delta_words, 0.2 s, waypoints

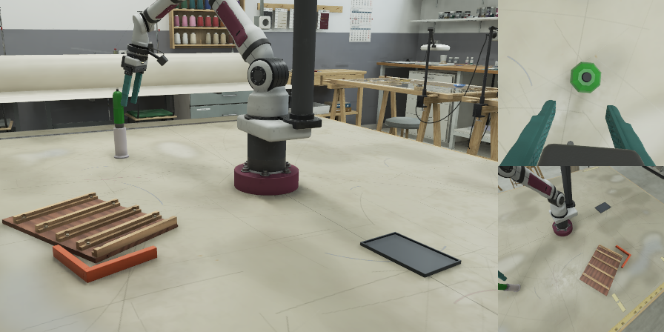R -376 194 1496, -25 97 6, 23 0 97, 56. Camera 379, 0 26 97, 100 0 0

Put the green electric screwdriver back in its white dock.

R right 34 up 18 near 8 tipaway 0
